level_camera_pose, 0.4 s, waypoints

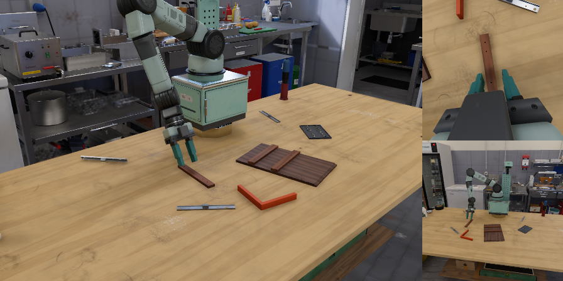R -79 596 1210, 31 86 -40, -80 1 -60, 42. Camera 647, 0 40 92, 100 0 0
R480649552531586460420501440042

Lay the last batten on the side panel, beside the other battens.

R487651548503600497420500440042
